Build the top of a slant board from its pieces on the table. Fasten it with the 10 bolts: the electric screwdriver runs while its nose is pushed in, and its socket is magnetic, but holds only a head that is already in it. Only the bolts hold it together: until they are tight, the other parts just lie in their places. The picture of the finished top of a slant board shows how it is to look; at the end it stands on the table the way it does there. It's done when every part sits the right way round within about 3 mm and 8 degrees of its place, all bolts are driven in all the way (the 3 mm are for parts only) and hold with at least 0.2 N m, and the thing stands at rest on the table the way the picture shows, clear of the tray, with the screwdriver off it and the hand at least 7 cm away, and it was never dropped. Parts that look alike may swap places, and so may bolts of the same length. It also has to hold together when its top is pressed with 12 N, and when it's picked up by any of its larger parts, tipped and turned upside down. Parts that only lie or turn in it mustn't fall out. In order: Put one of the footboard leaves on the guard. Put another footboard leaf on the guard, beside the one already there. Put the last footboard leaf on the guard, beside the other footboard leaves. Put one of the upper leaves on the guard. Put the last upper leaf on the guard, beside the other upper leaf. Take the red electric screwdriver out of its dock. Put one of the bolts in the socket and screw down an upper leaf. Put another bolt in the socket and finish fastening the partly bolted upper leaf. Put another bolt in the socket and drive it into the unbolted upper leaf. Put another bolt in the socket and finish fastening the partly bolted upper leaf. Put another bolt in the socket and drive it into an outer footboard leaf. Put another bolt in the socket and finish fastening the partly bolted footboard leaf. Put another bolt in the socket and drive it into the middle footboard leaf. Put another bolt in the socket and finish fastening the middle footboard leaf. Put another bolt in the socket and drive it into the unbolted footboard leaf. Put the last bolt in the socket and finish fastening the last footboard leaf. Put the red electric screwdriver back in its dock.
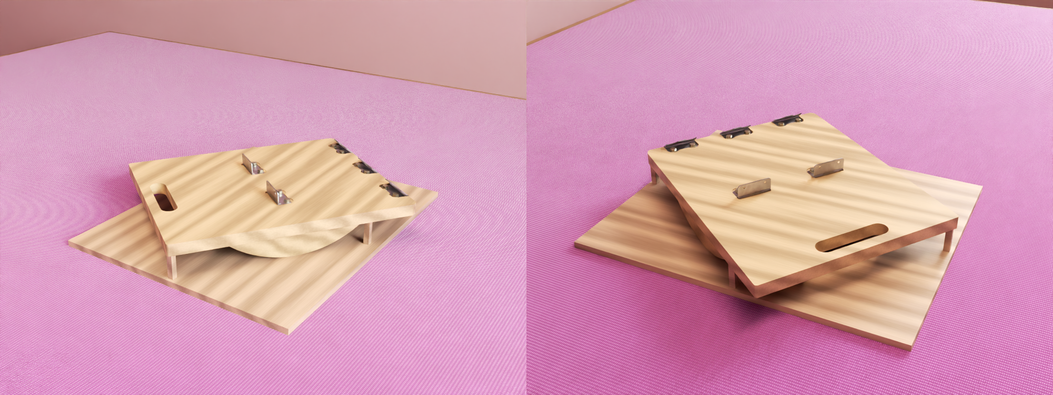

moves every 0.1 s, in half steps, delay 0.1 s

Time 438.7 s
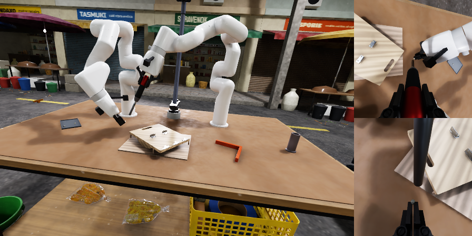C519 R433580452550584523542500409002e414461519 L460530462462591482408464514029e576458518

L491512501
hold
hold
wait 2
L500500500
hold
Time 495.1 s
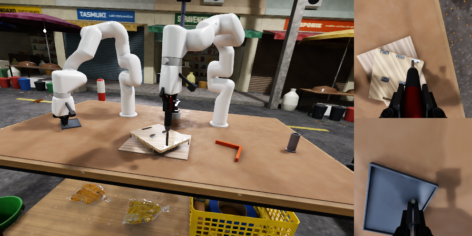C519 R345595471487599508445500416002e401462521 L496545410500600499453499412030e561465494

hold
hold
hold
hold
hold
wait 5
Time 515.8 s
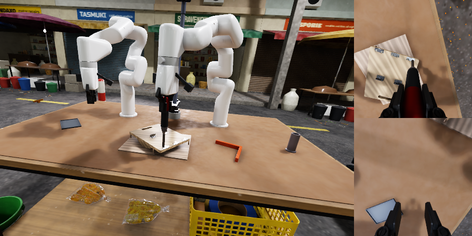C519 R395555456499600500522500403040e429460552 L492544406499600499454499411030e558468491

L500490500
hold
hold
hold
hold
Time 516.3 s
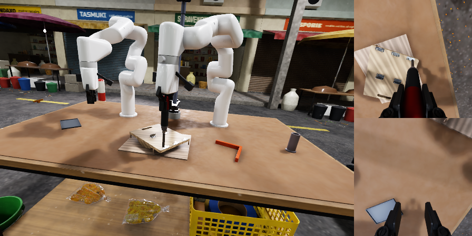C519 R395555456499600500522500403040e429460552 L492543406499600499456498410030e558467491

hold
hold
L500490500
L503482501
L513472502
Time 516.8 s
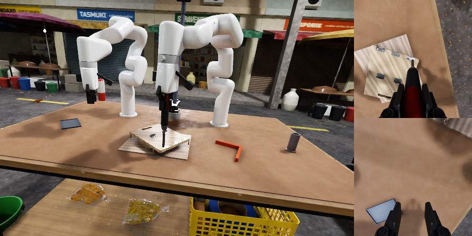C519 R395555456499600500523500403040e429460552 L492542406499600499456499410030e558468491

L527464507
L553458510500498500500
L572456515500496500500
L589462516
L596462519500498500500
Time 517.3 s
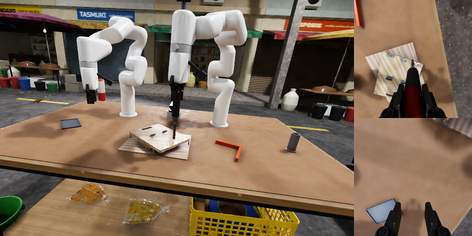C519 R395555456499600500522500403040e429460552 L505532409499600499458498409030e564463497

L600466522502496499500
L603470524
L601474523502498499500
L602474522500498500500
L601474521500496500500
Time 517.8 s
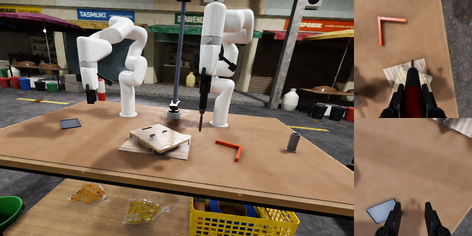C519 R395555456499600500523500403040e429460552 L533524414499600499460498409030e577458511

L601476521
L604478521502496499500
L602482522
L608484524500498500500
L607484522500496500500
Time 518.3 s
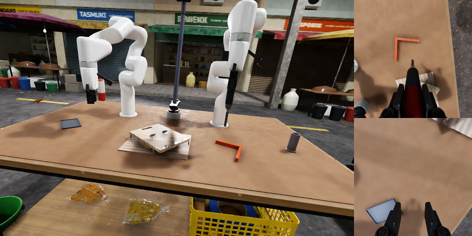C519 R395555456499600500523500403040e429460552 L559520420500600499462499407030e586458523

L604488521
L604490521e519506528
L607490522500496500500
L602494522500496500500
L600496519
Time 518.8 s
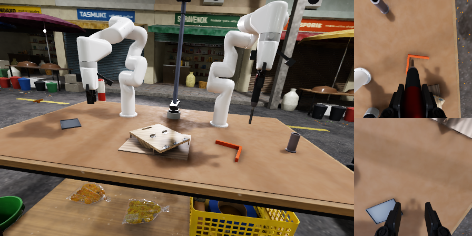C519 R395555456499600500522500403040e429460552 L591517426499600499465499406030e591459533

L607498522500496500500
L605502523
L603502520500498500500
L606504520501496497500
L605506523e506500491
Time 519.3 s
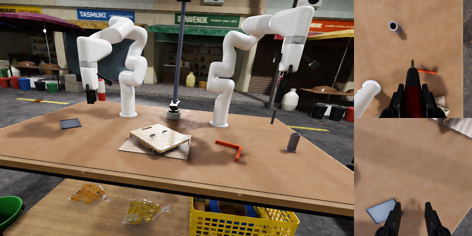C519 R395555456499600500522500403040e429460552 L620517431499600499467499405030e592460535

L604506521500498500500
L604508521500496500500
L597514521
L584520519
L561522512500498500500
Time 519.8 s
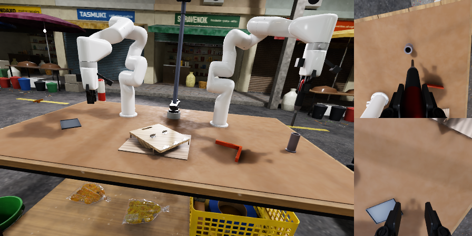C519 R395555456499600500522500403040e429460552 L647520437499600499470499405030e592459530

L540524508
L521520504
L507516503
L500508500
hold
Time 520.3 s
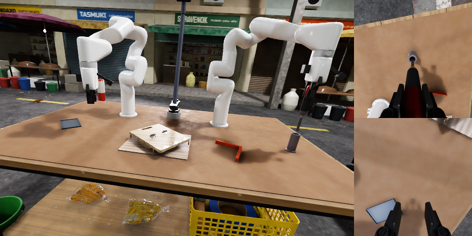C519 R395555456499600500523500403040e429460552 L655526438499600499471499404030e592459525

hold
hold
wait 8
L500502500
L499508498
L500520500
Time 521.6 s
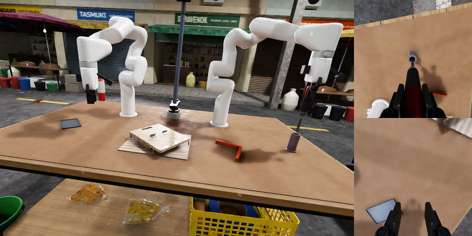C519 R395555456499600500522500403040e429460552 L655527438499600499471499404030e592459525

L500532500
L501546502
L500552500
L500558500
L499560498
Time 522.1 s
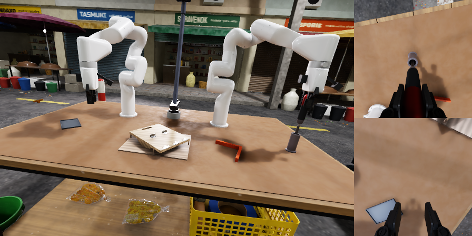C519 R395555456499600500522500403040e429460552 L655538438499600500471499404030e592458523

L500554500
L499546503
L500534500
L500522500
L500514500
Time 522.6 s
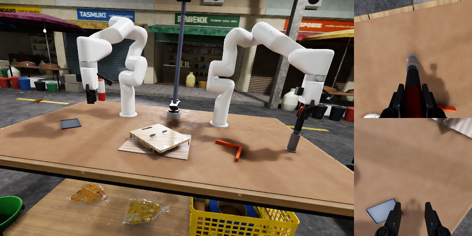C519 R395555456499600500523500403040e429460552 L655551438499600500471499404030e591458518

L499506498
L499502498
L499500498
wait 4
L499502498498500501520
hold
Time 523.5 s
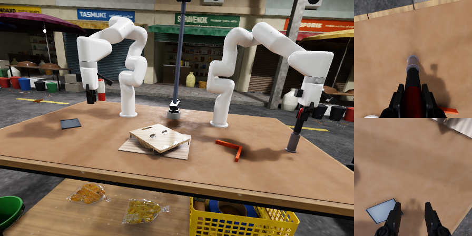C519 R395555456499600500523500403040e429460552 L655553438500600500471500404030e591458517

hold
hold
hold
hold
L499494503
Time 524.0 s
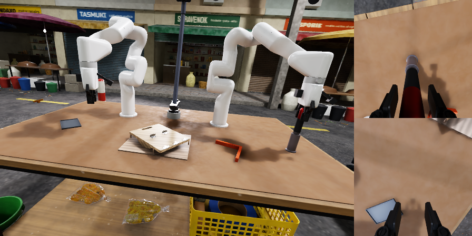C519 R395555456499600500522500403040e429460552 L655553438499600499471499404050e591458517

L498486501
L500470500
L500454500
L503434501
L500426500e508502528
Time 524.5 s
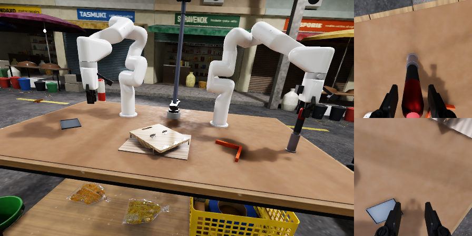C519 R395555456499600500522500403040e429460552 L655548438499600499471499404050e591458521

L502420499
L503430501
L499446498
L502462499
L501482502
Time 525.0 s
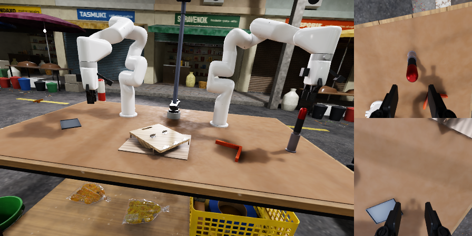C519 R395555456499600500522500403040e429460552 L655528438500600499471498404050e593459526

L500492500
hold
hold
hold
hold
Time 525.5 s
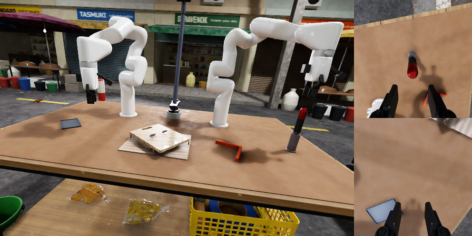C519 R395555456499600500522500403040e429460552 L655525438499600499471499404050e592459525

hold
hold
hold
hold
hold
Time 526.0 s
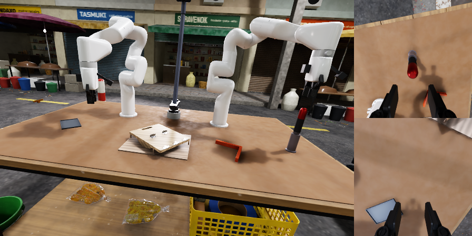C519 R395555456499600500522500403040e429460552 L655525438499600499471499404050e592459525

hold
hold
hold
hold
hold
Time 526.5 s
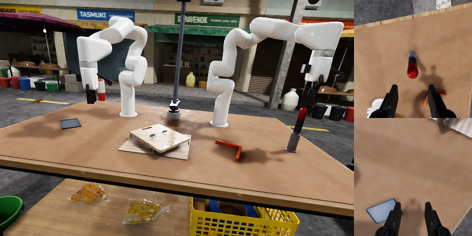C519 R395555456499600500522500403040e429460552 L655525438499600499471499404050e592459525

done
